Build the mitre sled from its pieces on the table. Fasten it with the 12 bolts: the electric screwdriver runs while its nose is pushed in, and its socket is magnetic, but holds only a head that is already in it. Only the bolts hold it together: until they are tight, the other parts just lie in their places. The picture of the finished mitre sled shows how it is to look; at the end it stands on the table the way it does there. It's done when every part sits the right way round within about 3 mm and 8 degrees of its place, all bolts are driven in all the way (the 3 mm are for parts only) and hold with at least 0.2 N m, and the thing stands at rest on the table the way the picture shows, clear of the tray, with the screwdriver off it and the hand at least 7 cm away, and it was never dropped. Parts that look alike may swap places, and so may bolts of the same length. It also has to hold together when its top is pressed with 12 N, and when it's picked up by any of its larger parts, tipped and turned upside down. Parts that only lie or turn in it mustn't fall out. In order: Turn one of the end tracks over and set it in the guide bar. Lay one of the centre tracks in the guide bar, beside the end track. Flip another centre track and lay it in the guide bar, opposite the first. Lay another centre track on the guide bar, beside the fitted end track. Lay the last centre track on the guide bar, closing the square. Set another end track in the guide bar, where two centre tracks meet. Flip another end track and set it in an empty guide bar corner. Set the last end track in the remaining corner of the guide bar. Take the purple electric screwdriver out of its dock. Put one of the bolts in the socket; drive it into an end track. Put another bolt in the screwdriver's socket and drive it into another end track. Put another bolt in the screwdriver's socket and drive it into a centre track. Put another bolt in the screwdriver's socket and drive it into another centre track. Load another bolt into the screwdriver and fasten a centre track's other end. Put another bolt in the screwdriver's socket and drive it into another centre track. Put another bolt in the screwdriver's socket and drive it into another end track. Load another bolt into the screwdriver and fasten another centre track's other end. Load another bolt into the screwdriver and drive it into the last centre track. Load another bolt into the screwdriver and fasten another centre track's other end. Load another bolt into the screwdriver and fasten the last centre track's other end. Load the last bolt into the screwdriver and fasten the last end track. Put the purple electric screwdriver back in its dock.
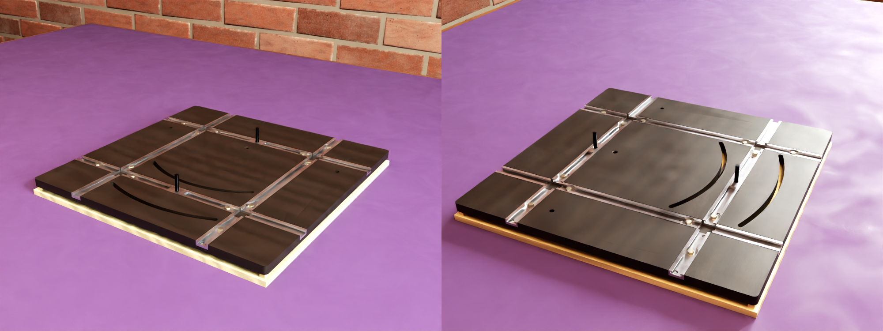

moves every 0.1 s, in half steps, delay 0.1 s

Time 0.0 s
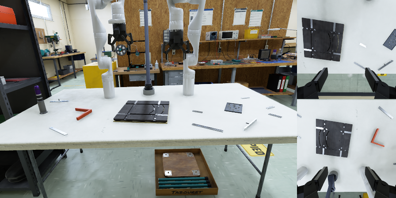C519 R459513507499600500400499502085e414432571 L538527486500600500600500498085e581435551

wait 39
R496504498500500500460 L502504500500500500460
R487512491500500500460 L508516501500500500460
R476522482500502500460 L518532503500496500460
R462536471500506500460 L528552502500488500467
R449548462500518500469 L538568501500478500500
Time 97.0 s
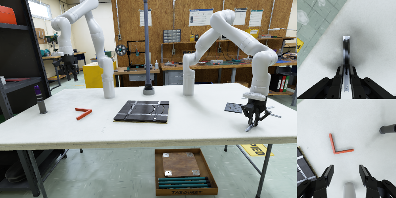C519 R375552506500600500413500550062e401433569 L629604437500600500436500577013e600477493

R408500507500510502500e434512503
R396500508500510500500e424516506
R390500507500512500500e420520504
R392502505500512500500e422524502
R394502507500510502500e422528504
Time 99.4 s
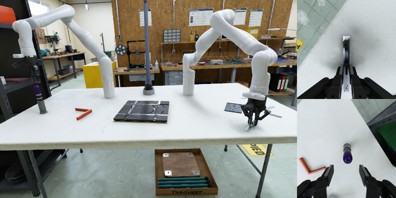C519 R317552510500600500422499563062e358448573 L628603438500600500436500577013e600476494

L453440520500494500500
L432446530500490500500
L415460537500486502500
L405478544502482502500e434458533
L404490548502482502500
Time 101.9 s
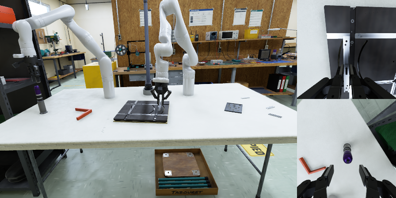C519 R317552510500600500422499563062e358448572 L513593491493600502402493516013e534451536

L492516505
L496508500500500500500
L498506500
hold
hold
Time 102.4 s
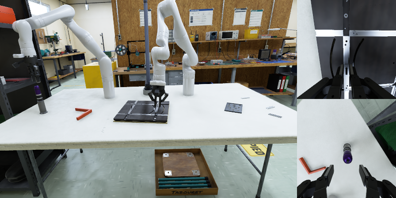C519 R317552510500600500422499563062e358448573 L510597493492600502402492516013e531453535

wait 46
L500502500
L500504500
L500508502
L498510502
L498510502
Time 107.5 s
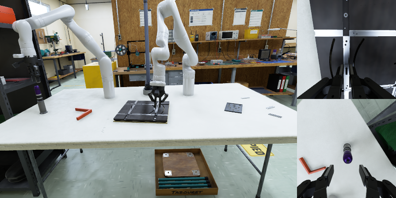C519 R317552510500600500422499563062e358448573 L510598493492600502402492516013e531453534

L500506500
L500504500
hold
L500502500
L502502500
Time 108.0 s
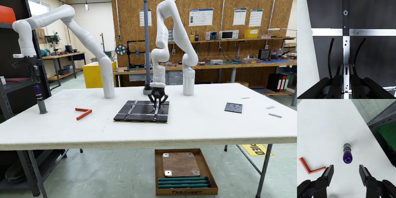C519 R317552510500600500422499563062e358448573 L510599493492600502402492516013e530454533

L504502500500498498500
hold
L502502500500500496500
L500502500499500492500
L500502500497500492500
L498502500497500492500
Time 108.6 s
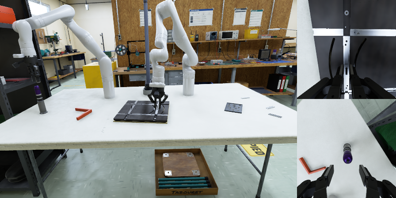C519 R317552510500600500422499563062e358448573 L510599493496600501401496515013e528455535

hold
L498502500500500498500
hold
L500502500
hold
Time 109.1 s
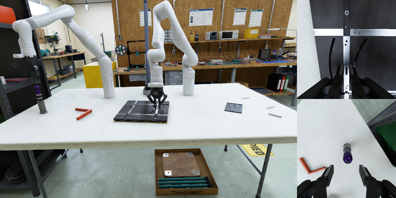C519 R317552510500600500422499563062e358448572 L510600493500600500401500515013e524456537

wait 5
L500502500500500500515
L500502500500500500511
hold
hold
hold
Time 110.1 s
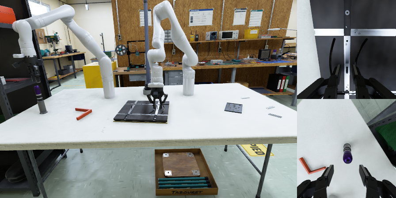C519 R317552510500600500422499563062e358448573 L510600493500600500401500515027e525456537

hold
L498498500
L498488500
L498476500
L498468498
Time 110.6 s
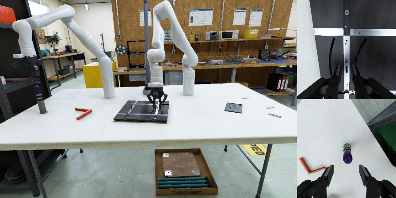C519 R317552510500600500422499563062e358448573 L510599493500600500401500515024e525455537

L500472500
L502482498
hold
hold
hold
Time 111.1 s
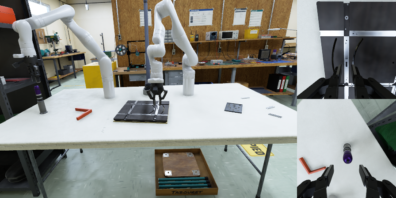C519 R317552510500600500422499563062e358448573 L510593493499600500401499515024e527453540

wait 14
L500500500500500500506
L506494500
L516484497
L539480491e522486504
L565484489500498500500
L587492487500494500500
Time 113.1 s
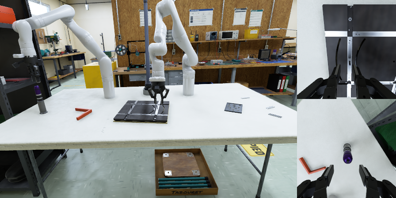C519 R317552510500600500422499563062e358448572 L514591492499600500401499516030e530451541

L597496484500490500500
L603500484502486500500
L605498483500484500500
L605498483500482500500
L607500485500482500500
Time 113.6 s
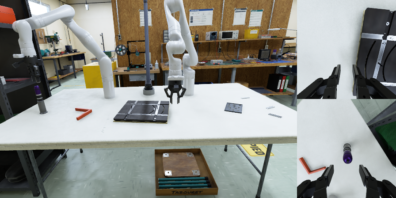C519 R317552510500600500422500563062e358448573 L540590488499600500400499506030e542447536

L605500481500482500500
L605498481500482498500e538502473
L605498479500482498500
L603502482500482500500
L603502482500484500500
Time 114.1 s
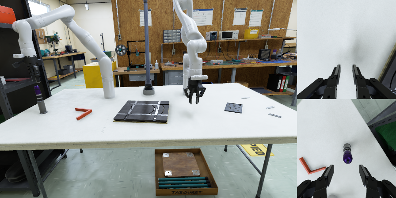C519 R317552510500600500422500563062e358448573 L565589484500600500400500491030e555446529

L603500482500484500500
L605498481500482500500
L603500484500482500500e542514469
L603500484500482500500
L603502482500482498500
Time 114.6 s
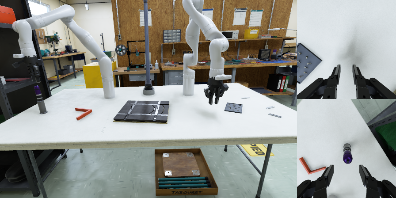C519 R317552510500600500422500563062e358448573 L596589478499600500404499473030e568449520

L603502482500482498500
L603500482500484500500
L605498481500484500500
L603500482500482500500
L603502484500482500500
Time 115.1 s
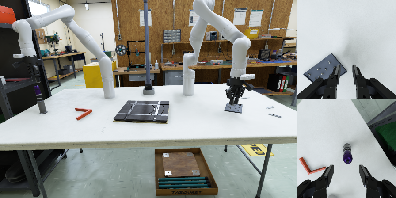C519 R317552510500600500422499563062e358448573 L624589473500600500409500458030e582454511

L607502483498482500500
L603500484498484500500
L601500482500484500500e556540471
L601502482500484500500
L603510482500486500500
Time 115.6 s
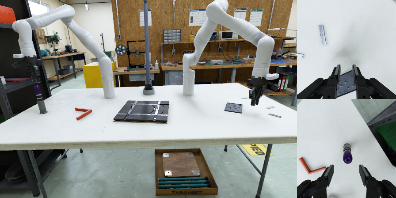C519 R317552510500600500422499563062e358448573 L651589469500600500417500444030e598463504

L593518484498490498500
L575528486498494500500
L549530490
L530528496500498500500
L512520495
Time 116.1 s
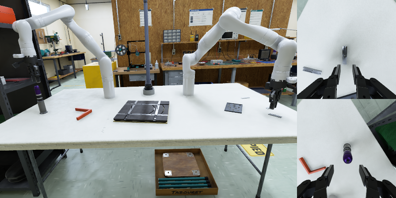C519 R317552510500600500422499563062e358448573 L673595465499600500422499438030e614476499

L506514498
L504508500
hold
hold
hold
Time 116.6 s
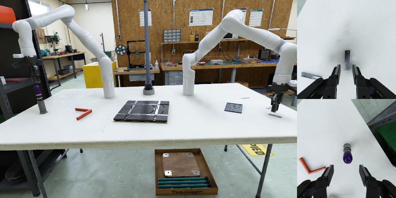C519 R317552510500600500422499563062e358448572 L675598465499600500422499437030e616478498

L500500498
hold
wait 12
L500504498
L504516494500504500500
L505528492
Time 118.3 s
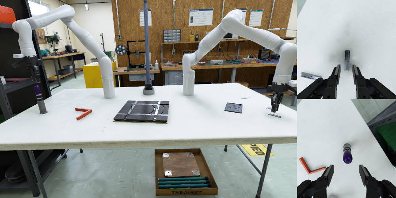C519 R317552510500600500422499563062e358448573 L675598465499600500422499437030e616478498

L504530494500504500500
L502524496
L502514498
L502510500
L500506500
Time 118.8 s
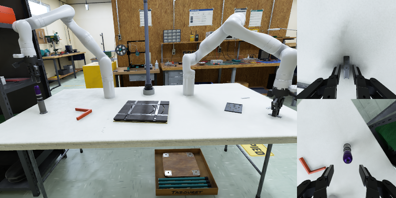C519 R317552510500600500422499563062e358448572 L676605463499600500420499440030e618483496

hold
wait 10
L498500500
L498496500
hold
hold
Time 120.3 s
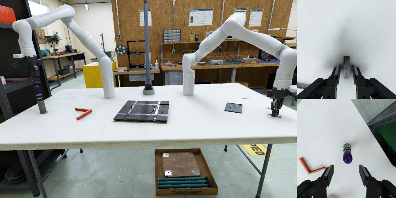C519 R317552510500600500422499563062e358448573 L676605463500600500420500440030e618483496

L500500500500500500479
hold
hold
hold
hold
hold
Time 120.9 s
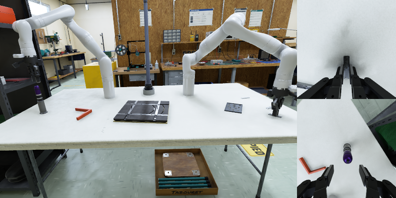C519 R317552510500600500422499563062e358448573 L676604463500600500420500440013e618482496

L500500500500500500495
hold
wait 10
L496488502
L488472505
L475452508500504498500e465462511
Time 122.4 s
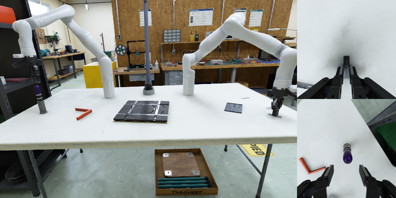C519 R317552510500600500422499563062e358448573 L676604463499600500420499440013e618482496

L457440514500510500500
L434442521502522500500
L414454529502534500500
L398476530502544500500
L396488532504550500500
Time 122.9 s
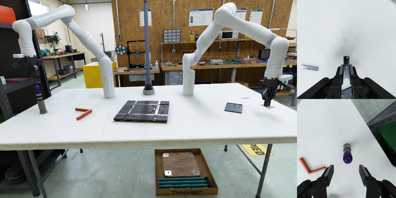C519 R317552510500600500422499563062e358448573 L662590468500600499412500453013e606467503

L396496532504552500500
L396500533502552502500
L396500534502552502500e451462536
L395498537502552502500
L392498535502552500500
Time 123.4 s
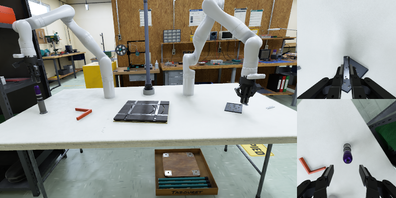C519 R317552510500600500422500563062e358448573 L637589476500600501400500494013e592454513

L395500537502552500500
L394500535504552502500
L396498534504550502500
L394498533502550502500
L392500533502552502500
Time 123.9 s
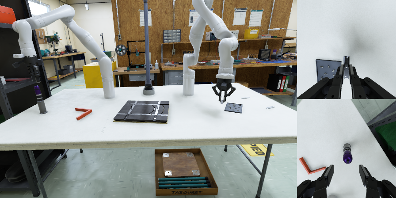C519 R317552510500600500422499563062e358448573 L608589485501600503409499541013e581446524

L392500535502552502500
L394498535502552502500
L394498535502552504500
L394498535502552504500e462492523
L394500535502552504500
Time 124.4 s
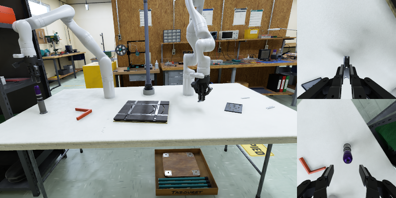C519 R317552510500600500422499563062e358448572 L577589495501600504443497582013e571441533

L394502535502550504500
L394502533502552504500
L394502533502552504500
L394502533502548504500
L396504532502544504500
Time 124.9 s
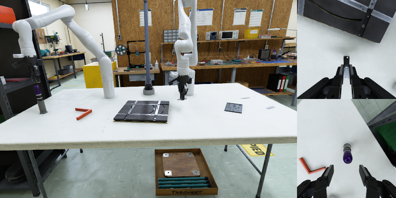C519 R317552510500600500422499563062e358448572 L549589504501600506488494599013e561441537

L404514530502536502500
L416524527502522502500
L441528519502510502500
L467528511500504502500
L484522503
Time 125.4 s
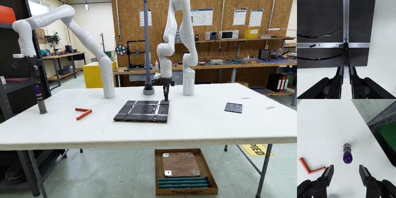C519 R317552510500600500422499563062e358448572 L525593512502600507515492599013e549445535

L494514502
L498506500
L500504500
L500502500
hold
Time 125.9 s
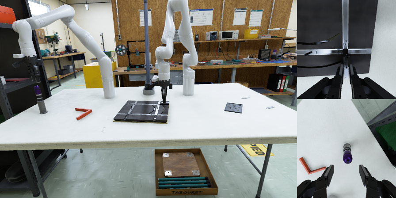C519 R317552510500600500422499563062e358448573 L523597513501600507516493598013e547447532

hold
L500500500
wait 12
L500502500
L500504500
L500508500
L498508500
L498508500
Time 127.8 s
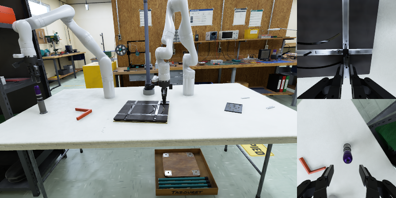C519 R317552510500600500422499563062e358448573 L523598513501600507516493599013e546447532

L500506500
L500504500
L500502498
hold
L500502498
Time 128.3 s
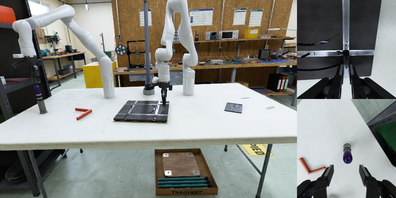C519 R317552510500600500422499563062e358448573 L523599513501600507516493599013e545448531

L500502498
L500502496498500500500
L500502496494500500500
L500502498492500501500
L500502500492500503500
L502502500494500502500
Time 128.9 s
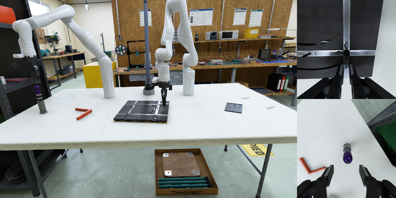C519 R317552510500600500422499563062e358448573 L523600512501600504516496599013e544448532

L502502500496500500500
hold
L500502500
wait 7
L500502500500500500514
L500502500500500500511
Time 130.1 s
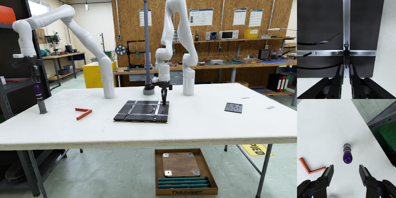C519 R317552510500600500422499563062e358448572 L523600512500600501516499599013e544447534

hold
hold
hold
L500496502
L500488502
